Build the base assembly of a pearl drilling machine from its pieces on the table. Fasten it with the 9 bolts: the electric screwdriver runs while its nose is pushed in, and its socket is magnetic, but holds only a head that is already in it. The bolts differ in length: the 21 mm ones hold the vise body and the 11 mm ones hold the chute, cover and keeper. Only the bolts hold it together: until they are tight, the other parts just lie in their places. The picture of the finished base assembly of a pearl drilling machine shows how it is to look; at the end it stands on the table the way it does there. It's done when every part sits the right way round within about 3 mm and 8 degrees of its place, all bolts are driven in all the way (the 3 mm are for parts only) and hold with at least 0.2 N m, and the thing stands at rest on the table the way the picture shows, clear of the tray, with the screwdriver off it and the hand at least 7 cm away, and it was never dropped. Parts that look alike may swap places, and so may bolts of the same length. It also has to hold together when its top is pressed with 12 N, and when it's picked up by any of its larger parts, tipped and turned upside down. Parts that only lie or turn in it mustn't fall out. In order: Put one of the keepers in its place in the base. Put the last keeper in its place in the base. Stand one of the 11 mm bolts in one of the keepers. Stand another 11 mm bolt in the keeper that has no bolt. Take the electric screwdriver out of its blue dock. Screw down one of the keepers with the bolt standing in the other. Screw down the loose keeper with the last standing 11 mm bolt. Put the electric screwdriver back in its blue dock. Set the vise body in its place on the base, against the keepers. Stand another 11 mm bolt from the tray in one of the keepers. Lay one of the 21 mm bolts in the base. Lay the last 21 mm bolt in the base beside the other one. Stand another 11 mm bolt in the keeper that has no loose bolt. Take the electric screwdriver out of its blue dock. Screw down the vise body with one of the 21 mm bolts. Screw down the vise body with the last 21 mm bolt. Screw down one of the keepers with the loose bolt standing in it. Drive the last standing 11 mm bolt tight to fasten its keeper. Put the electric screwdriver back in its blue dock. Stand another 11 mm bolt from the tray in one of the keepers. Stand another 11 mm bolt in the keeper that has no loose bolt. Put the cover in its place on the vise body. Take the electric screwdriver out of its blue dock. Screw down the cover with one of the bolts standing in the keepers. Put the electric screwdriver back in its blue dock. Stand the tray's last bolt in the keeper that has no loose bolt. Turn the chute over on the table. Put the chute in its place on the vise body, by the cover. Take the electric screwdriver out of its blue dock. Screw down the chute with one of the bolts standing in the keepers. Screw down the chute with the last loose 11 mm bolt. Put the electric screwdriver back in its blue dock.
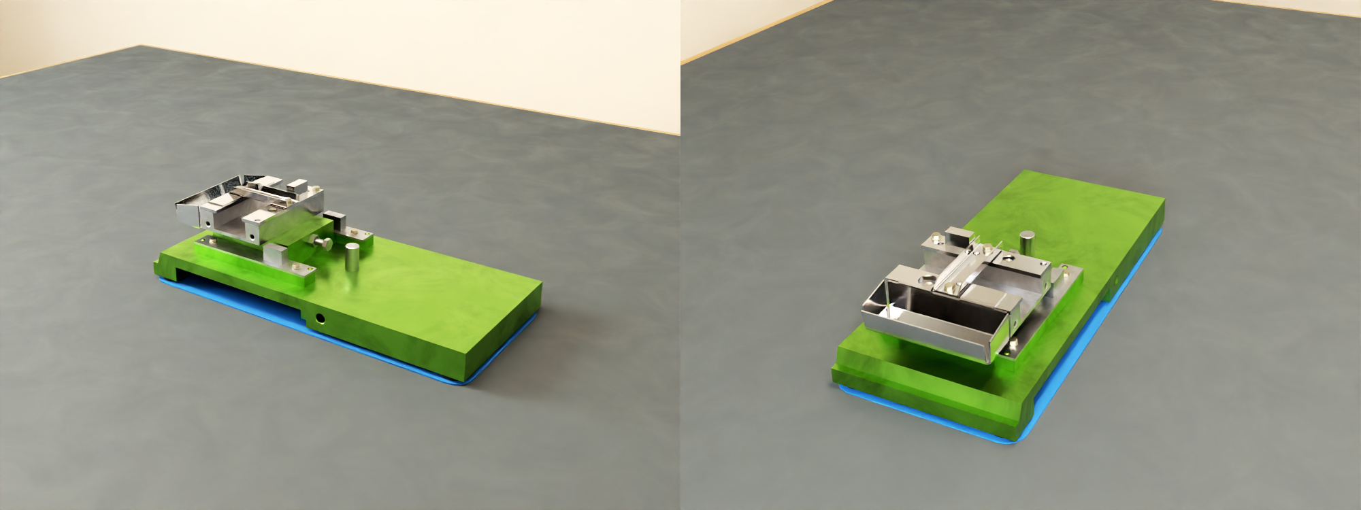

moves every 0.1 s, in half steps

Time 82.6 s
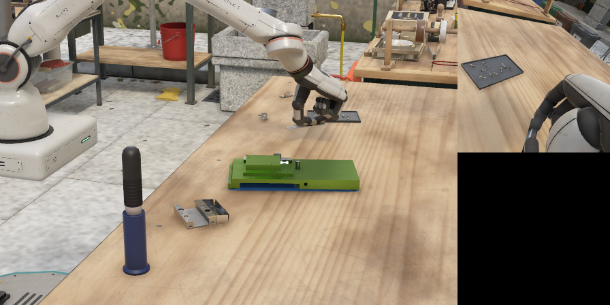C519 R560651720492598519592500539005t524546654i527580657m509564589r485561579l468559573e442546691

R496454407500510500500
R492468395500514500500
R491476398500514500500
R485482401500514500500
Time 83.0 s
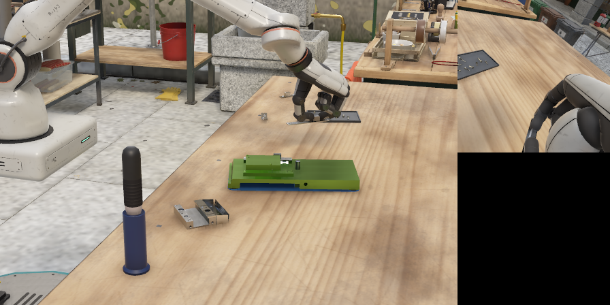C519 R559643699495598519595499530005t524546654i527580657m509564589r485561579l468559573e438542684

R481484401497516501500
R475484400497518501500
R469486403500516500500
R468490395500516500500
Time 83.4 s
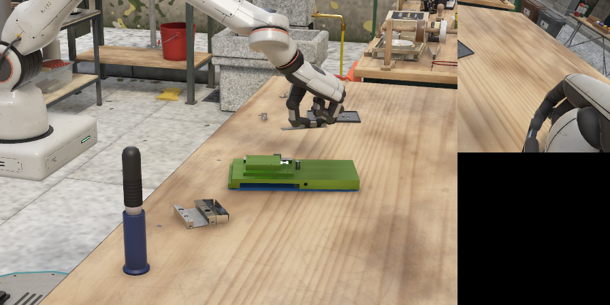C519 R554640677497598520598499518005t524546654i527580657m509564589r485561579l468559573e432538677

R470494392498516499500
R466496395497516501500
R462494395499516502500
R458496400500516500500
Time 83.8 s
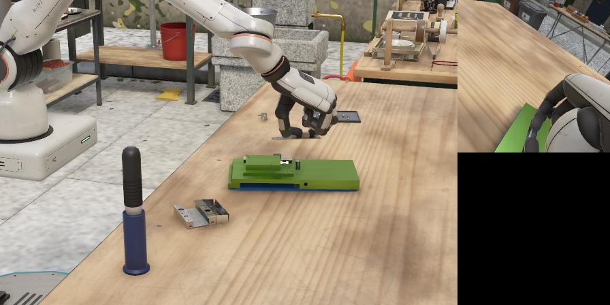C519 R547639654500598520600499505005t524546654i527580657m509564589r485561579l468559573e427535670

R457502402498516499500
R459506407497514501500
R461510418497510501500
R469512439
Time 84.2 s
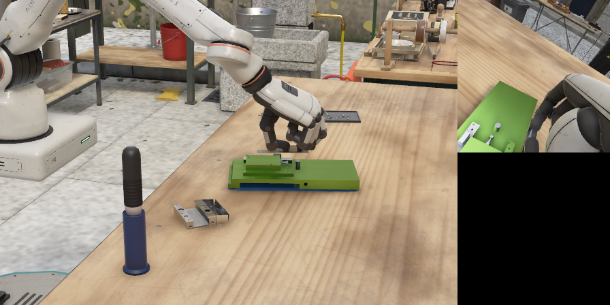C519 R539641634503598520600498495005t524546654i527580657m509564589r485561579l468559573e423534664

R478514460499502502500t502507498
R488510482
hold
hold
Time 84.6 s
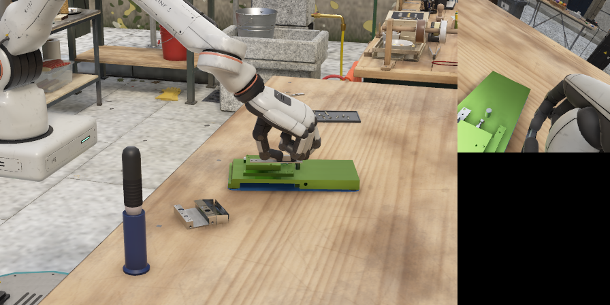C519 R536643628502598520600499494005t525546654i527580657m509564589r485561579l468559573e423535662

hold
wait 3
R498498499
hold
hold
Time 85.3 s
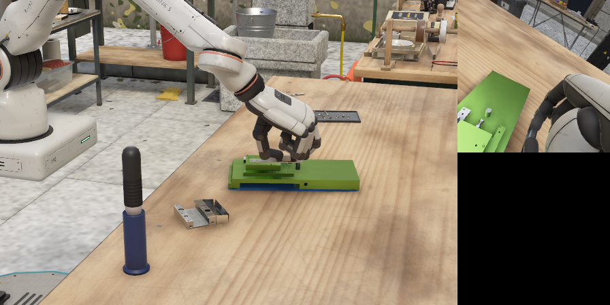C519 R536643628502598520600499494005t525546654i527580657m509564589r485561579l468559573e423535662

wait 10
R498498506
R493502523
R487508542t501508497
R484514549
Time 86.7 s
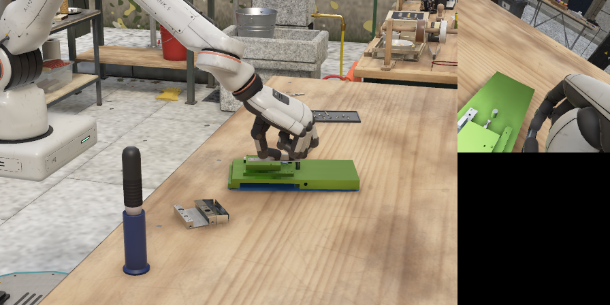C519 R535644633502598520600499494005t525546654i527580657m509564589r485561579l468559573e421533664

R484518543i500493497
R489526532500498500500
R493530521
R495526511t501507497
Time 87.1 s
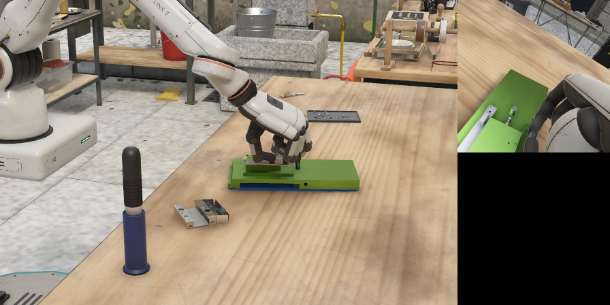C519 R533650640502598519600499495005t525546654i526580657m509564589r485561579l468559573e421532666

R498518506
hold
R497502501
hold
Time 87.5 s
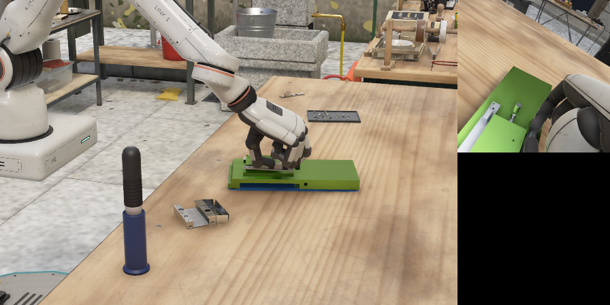C519 R532652641502598519600499495005t525546654i526580657m509564589r485561579l468559573e422533666

hold
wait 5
Rt500507497
hold
hold
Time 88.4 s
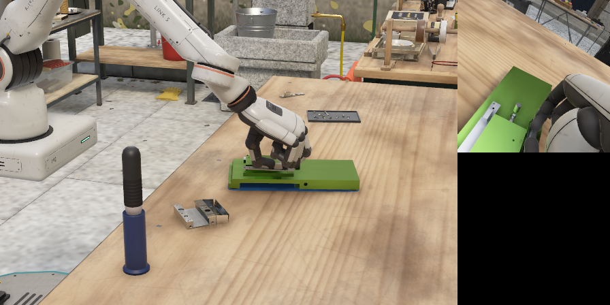C519 R532652641502598519600499495004t524546654i526580657m509564589r485561579l468559573e422533666

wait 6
R500500500
R500502500500498500500
R500502500
R498502499
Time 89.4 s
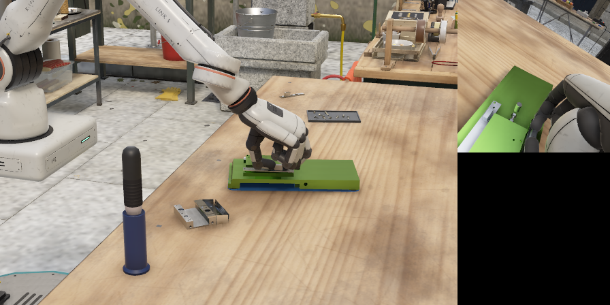C519 R533653641501598520600499496004t524546654i526580657m509564589r485561579l468559573e423534666

R498502499
R498504499
R497504501
R497504501
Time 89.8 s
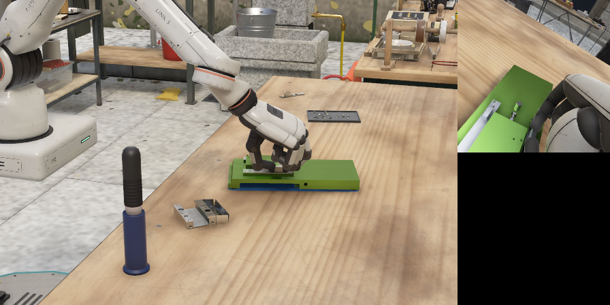C519 R533654641502598520600499496005t524546654i526580657m509564589r485561579l468559573e423534665

R498498499
R497498501
hold
hold
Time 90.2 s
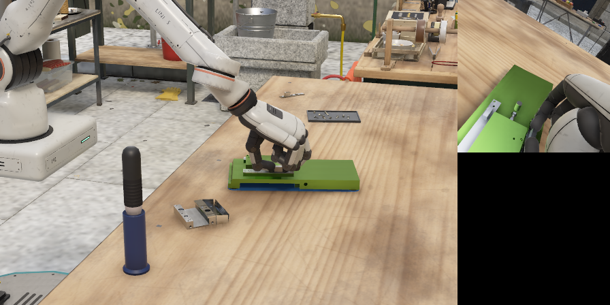C519 R532654641502598520600499496005t524546654i526580657m509564589r485561579l468559573e423534665

hold
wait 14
R497498503
R498498506498502499500
R500500506
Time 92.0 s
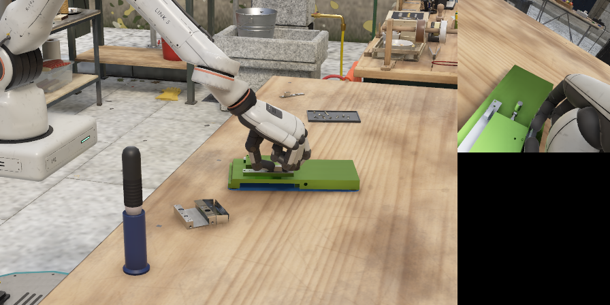C519 R532654641502598519600499495005t524546654i526580657m509564589r485561579l468559573e423533666

hold
R499498502
R501498503
hold
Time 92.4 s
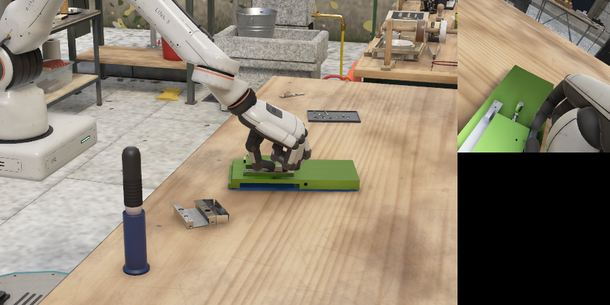C519 R533654642502598519600499495005t524546654i526580657m509564589r485561579l468559573e423533666

R502500501
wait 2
R497500501
R496498500
R495498502
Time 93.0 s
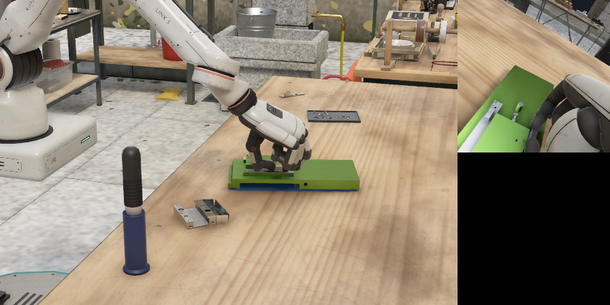C519 R533654642502598519600499495005t524546654i526580657m509564589r485561579l468559573e423533666

R495500502
R493500501
Rt502507498
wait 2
R497500501
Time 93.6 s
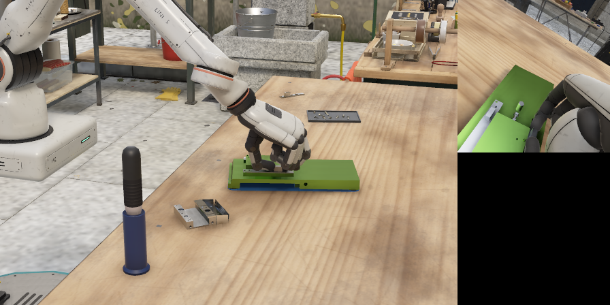C519 R532654642502598519600499495004t524547654i526581657m509564589r485561579l468559573e422533666

R500500500500498500500
hold
R500500500500498500500
Ri502492496
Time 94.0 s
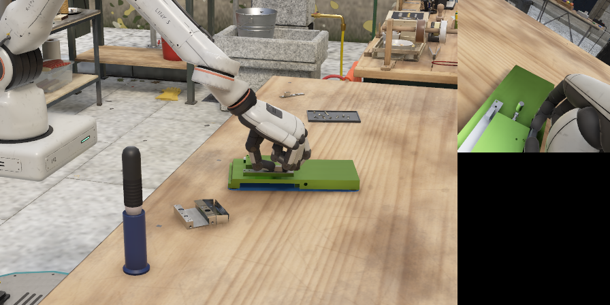C519 R532654642502598519600499496004t524547654i526580657m509564589r485561579l468559573e423534666

hold
hold
Ri501492496
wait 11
R497500501500502500500
R497500501500506500500
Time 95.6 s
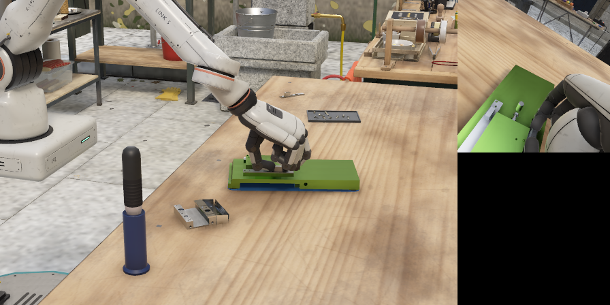C519 R532654642502598519600499495004t524547654i526580657m509564589r485561579l468559573e423534666

R499498502500506500500
R501498503500504500500
Rt501507498
R502500501
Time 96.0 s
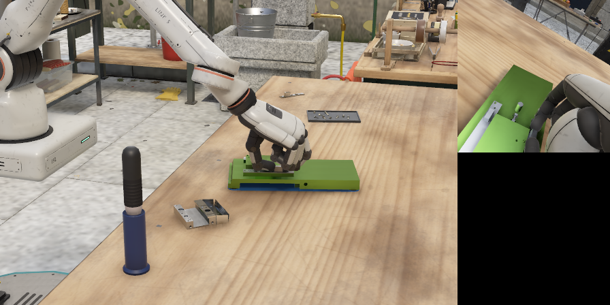C519 R533654642502598519600499493005t524546654i526580657m509564589r485561579l468559573e423533666

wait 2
R499498502
R497498501
R496498500
R495498502
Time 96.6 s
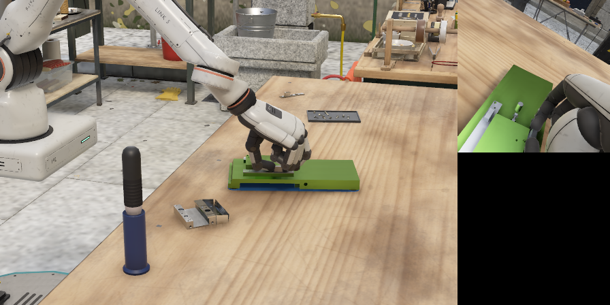C519 R532654642502598519600499493005t524546654i526580657m509564589r485561579l468559573e422533666

R495498502
R493500501
hold
R496500500
R497502501
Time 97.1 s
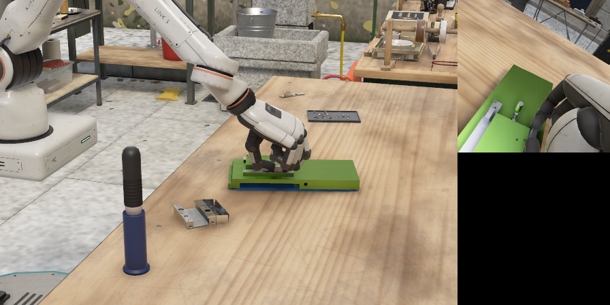C519 R532654642502598519600499493004t523547654i526581657m509564589r485561579l468559573e422533667

R500502500500498500500
R500502500500496500500
Ri501492496
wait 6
Rt501504499i501495498
Rt500501500i500499500
Rt500499500i500501500
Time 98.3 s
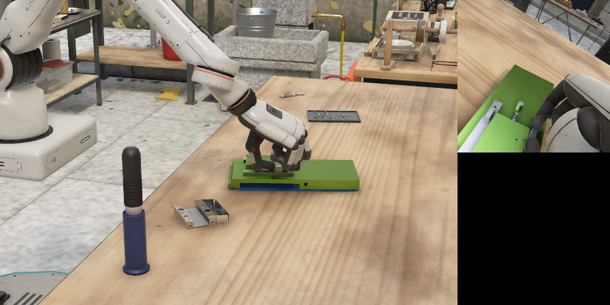C519 R532654642502598519600499495006t524546654i526581657m509564589r485561579l468559573e423533666

Rt500498500i500502500
Rt500498500i500502500
Rt500497500i499502500
Rt500493501i499510500m500499504r500499502l500499502
Rt500490502i498514500m500498509r501495505l500500504
Rt500490502i498513500m500498512r500499507l501499505
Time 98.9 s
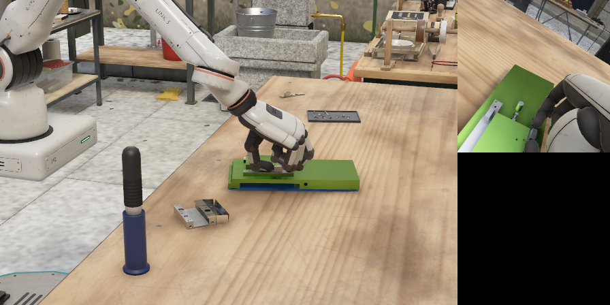C519 R533654642502598519600499494015t524540654i525591656m509562593r486559582l468558575e423534666

Rt500491502i499508500m500499510r500499505l502496506
R497500501t501497501i500505499m500500508r500500509l502497507
Rt501503500i500499499l501499506
Rt501507499i501494499m500501499r500500502l501501501
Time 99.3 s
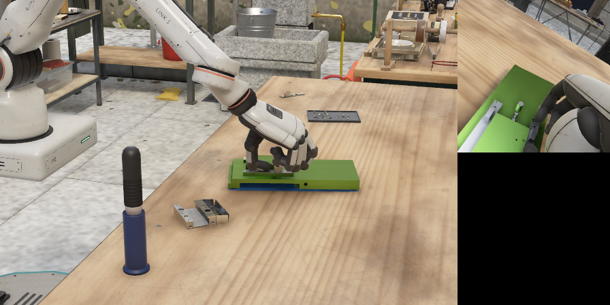C519 R532654642502598519600499495023t524536654i524599655m509561605r486557592l470555583e423533666

Rt501510498i501491498m500500495r500500496l501501496
Rt501508498i501493498r500500496l501501496
Rm500500495r500500496l501501496
Ri500498500m500500496r500501496l500501497
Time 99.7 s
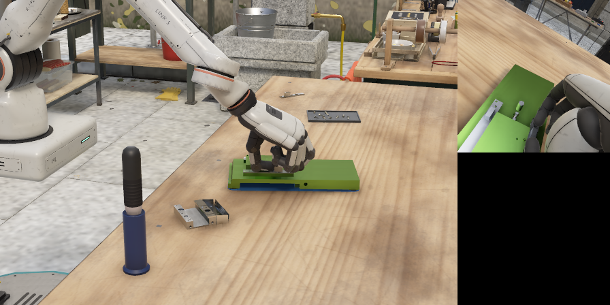C519 R532655642502598519600499495009t524546652i525590653m509562599r486558588l471557579e423534666

Rt500494502i499504503m500500499r500500499l500500499
Rt500492503i499504503m500500508r500499507l500499507
R500484496t500492503r500499508l500498507
R502462490t500495502
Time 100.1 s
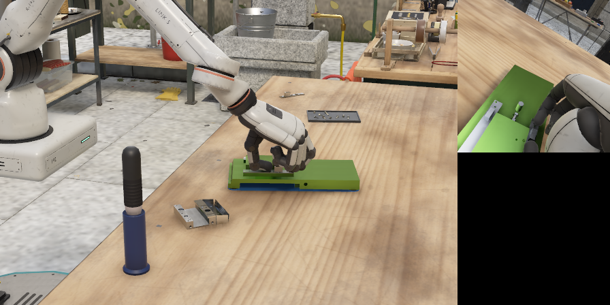C519 R533654642502598519600499495017t524539655i524593656m509561604r486557592l471556583e423533666

R505450478t500498501
R508454464t500502500
R511466459t500503499
R509480463
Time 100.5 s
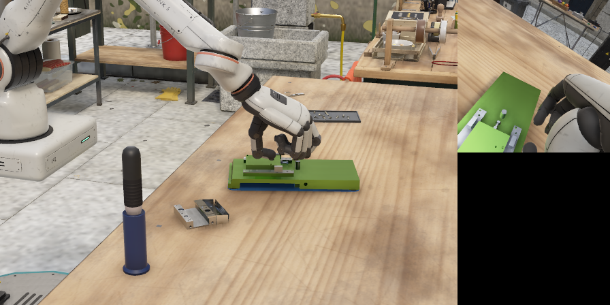C519 R534644635502598519600499495018t524539655i524594656m509562605r486557594l470555584e421533665

R505490474
R501494487
hold
hold
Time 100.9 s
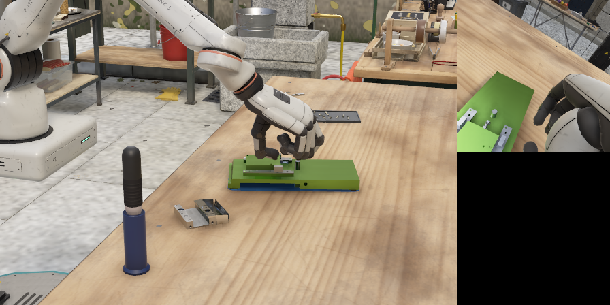C519 R535643631502598519600499495017t524540655i524594656m509562605r486557594l470555584e422534663

hold
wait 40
B501501500
B507507500
B517517500
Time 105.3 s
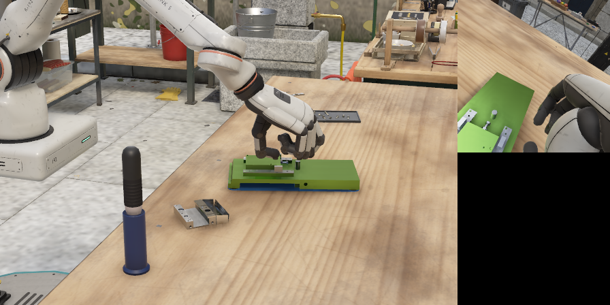C519 R536643632502598519600499494017t524540655i524594656m509562605r486557594l470555584e423534664

B527528500
B532532500
B530530500
B521522500
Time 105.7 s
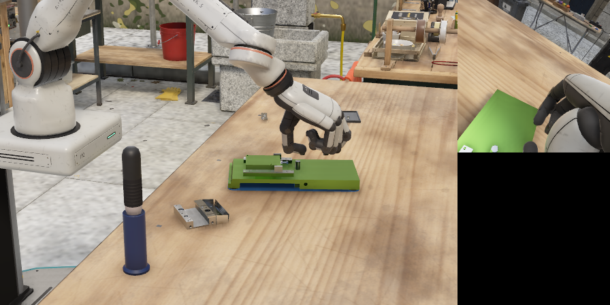C519 R553644640502598519600499495017t524540655i524594657m509562605r486557594l470555584e439534672

B510511500
hold
hold
hold
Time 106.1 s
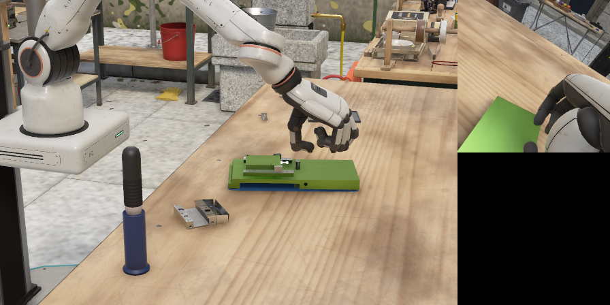C519 R555643642502598519600499495017t524540655i524594657m509562605r486557594l470555584e442534674

hold
hold
hold
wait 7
R501498503t500501500i500498500
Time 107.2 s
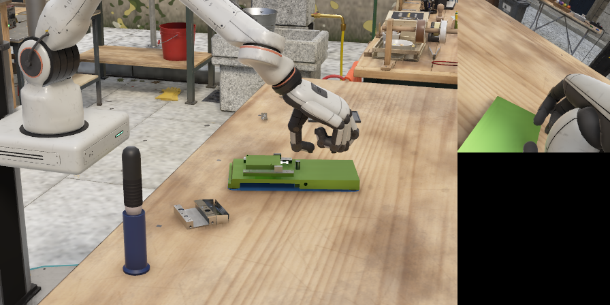C519 R556643642502598519600499495017t524540655i524594657m509562605r486557594l470555584e442534674

R512490523500498500500t500507500i501492500
R526482546498494499500t500504500i500496500
R536482569496490500500t501504498i501495498m500500498r500500498l500500499
R541488582496486500500t501511495i502489494m500500496r500500496l500501497
